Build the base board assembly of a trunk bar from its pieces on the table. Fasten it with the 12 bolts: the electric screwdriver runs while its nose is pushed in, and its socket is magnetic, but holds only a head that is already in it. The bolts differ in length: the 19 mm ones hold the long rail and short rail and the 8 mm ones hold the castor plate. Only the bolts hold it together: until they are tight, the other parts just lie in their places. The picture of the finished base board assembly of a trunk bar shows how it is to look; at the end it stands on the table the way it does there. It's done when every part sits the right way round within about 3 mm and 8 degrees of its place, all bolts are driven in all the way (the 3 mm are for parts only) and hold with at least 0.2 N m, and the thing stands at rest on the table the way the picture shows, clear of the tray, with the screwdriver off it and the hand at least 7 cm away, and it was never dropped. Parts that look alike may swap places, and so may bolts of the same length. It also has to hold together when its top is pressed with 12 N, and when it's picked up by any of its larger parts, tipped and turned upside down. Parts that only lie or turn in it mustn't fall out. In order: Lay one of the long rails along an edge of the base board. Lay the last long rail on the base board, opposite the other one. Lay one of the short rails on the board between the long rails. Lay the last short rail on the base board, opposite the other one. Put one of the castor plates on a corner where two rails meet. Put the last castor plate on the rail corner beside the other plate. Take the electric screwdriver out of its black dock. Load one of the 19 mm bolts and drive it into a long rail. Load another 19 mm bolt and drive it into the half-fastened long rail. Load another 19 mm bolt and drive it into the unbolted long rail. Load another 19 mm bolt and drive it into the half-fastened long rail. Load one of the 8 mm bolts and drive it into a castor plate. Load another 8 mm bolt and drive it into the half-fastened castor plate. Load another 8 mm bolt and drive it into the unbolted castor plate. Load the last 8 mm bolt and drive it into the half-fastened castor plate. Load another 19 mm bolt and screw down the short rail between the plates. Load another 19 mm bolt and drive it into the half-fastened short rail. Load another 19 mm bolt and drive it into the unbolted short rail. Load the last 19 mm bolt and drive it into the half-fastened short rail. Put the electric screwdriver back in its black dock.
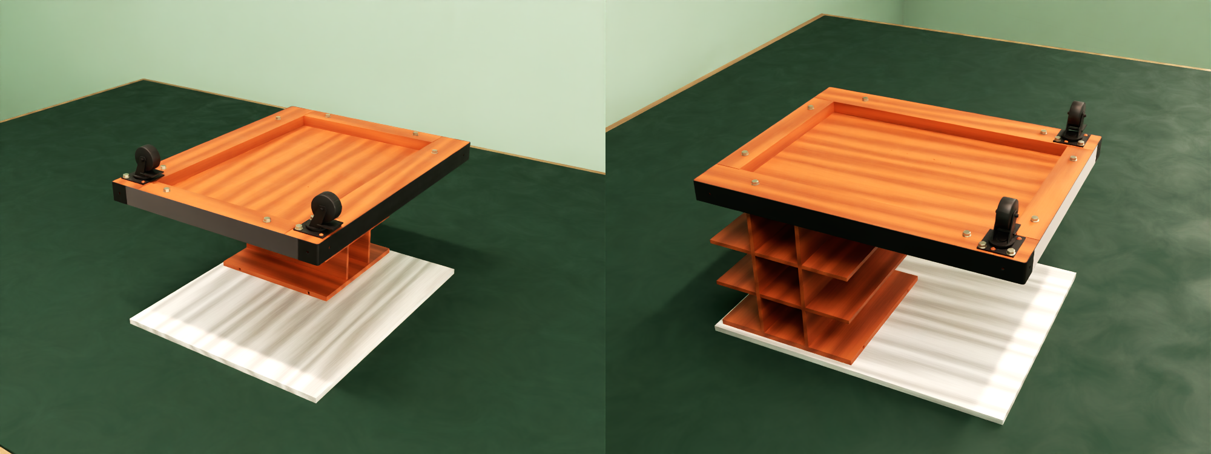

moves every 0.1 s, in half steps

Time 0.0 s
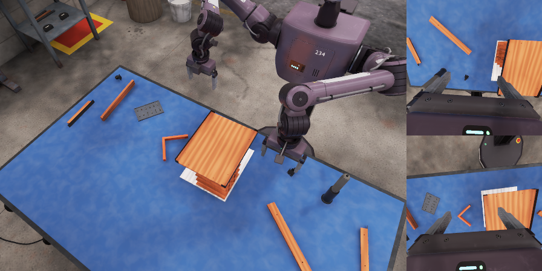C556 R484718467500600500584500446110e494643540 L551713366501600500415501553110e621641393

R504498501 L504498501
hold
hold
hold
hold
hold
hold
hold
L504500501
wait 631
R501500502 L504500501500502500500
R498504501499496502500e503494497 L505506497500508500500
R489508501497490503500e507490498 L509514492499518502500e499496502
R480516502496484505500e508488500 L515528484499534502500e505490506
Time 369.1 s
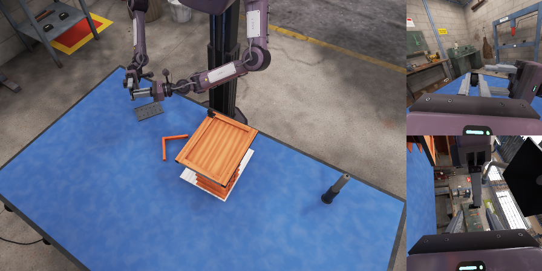C556 R403730465516471406496404529053e402694589 L408726460401499483483529594016e538684465

R494512546
R494510542
R496502528 L511498499499500496500e503490489
R500494515 L525498495498500491500
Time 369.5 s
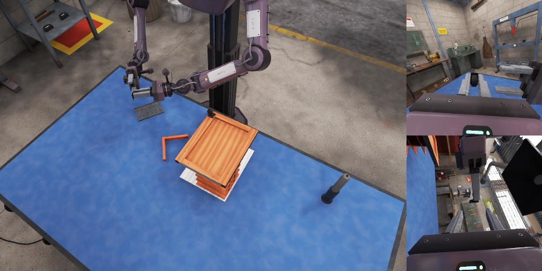C556 R402732473516471406496404529053e403693594 L408726460401500483483529594016e539683464

L549496490499502483500
R504496501 L574496485499502475500
L592496480499502468500
L599498478498502466500e581422472
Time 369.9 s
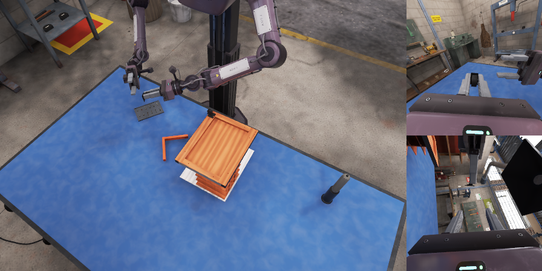C556 R401732474516471406496404529053e402693595 L423725456403518484490532594016e553672458

L601500478496504463500
L601502476497504461500
L603504477499504462500
L603502477499504462500
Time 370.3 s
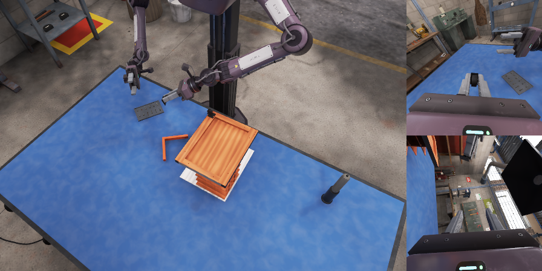C556 R402732474516471406496404529053e402693595 L442726451410541485500536593016e571655456

L603502477499506462500
L603506477499506462500
L606508475499506462500
L606510473499508460500
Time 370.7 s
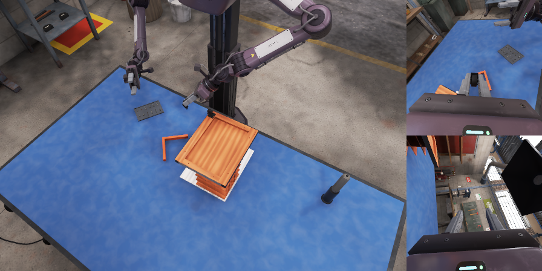C556 R402732474516471406496404529053e402693595 L468727445427567488516534593016e584642462

L606512473501508461500
L606514475501508463500
L606514475501508463500
L606514475501508461500
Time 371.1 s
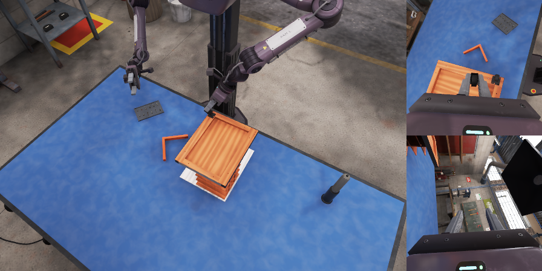C556 R402732474516471406496404529053e402693595 L491730440448585492531527591016e590636467

L606514473503508461500
L606516475503508461500
L606516473503508461500
L607518476505508462500
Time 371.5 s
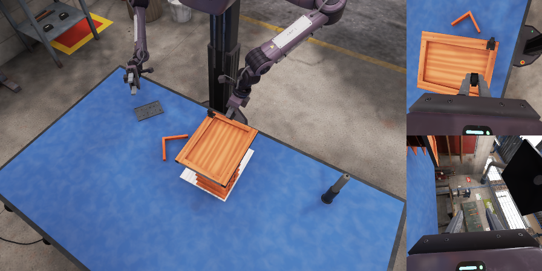C556 R402732474516471406496404529053e402693595 L515734434474597496542515589016e592634468

L601518478504508466500
L592516480503508468500
L569512485503506476500
L542506494501504484500
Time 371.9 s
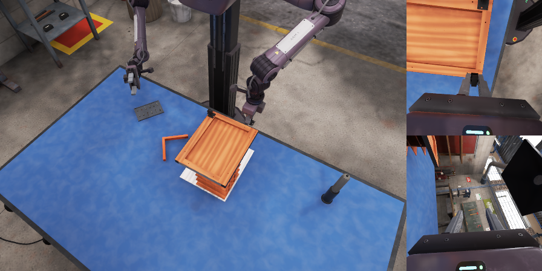C556 R402732474516471406496404529053e402693595 L534737429496600500549502587016e591635467

L519502499
L506500502
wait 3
L499498502
hold
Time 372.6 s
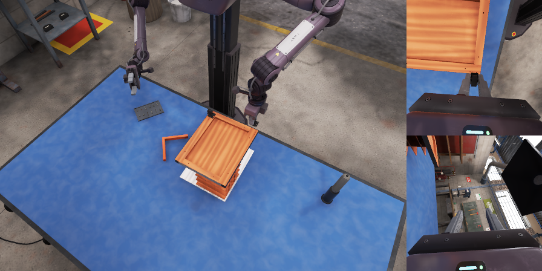C556 R402732474516471406496404529053e402693595 L537738428500600500550500587016e590635467

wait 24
L499500502
L499508502
L501522502501500498500
L499536502
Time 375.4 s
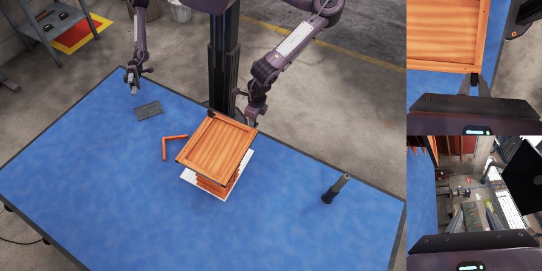C556 R402732474516471406496404529053e402693595 L537740428500600500550500587016e590636466

L498544501
L499540502
L499528502
L499516502
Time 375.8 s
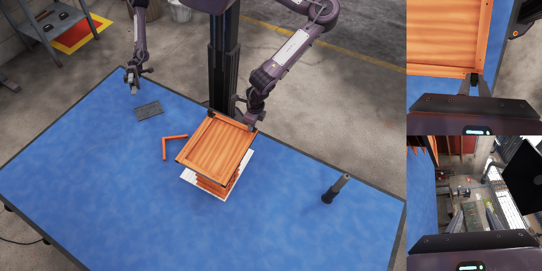C556 R402732474516471406496404529053e402693595 L537749428500600500550499587016e587639464

L499510502
L499506504
L499502504
L499500502
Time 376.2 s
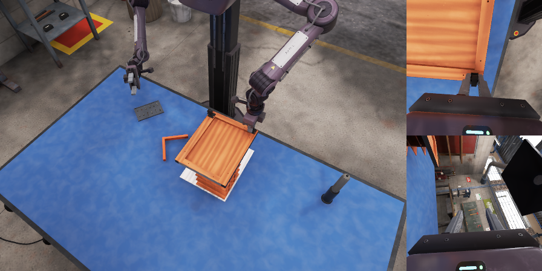C556 R402732474516471406496404529053e402693595 L537751428500600500550500587016e586639463

hold
hold
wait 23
L499504504
L501510504500502500500
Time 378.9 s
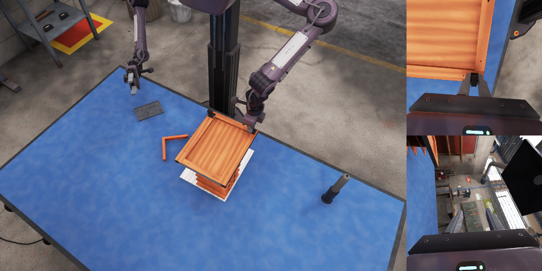C556 R402732474516471406496404529053e402693595 L536752428500600500550500586016e586640463

L501512502
L499512502499500502500
L499510504
hold
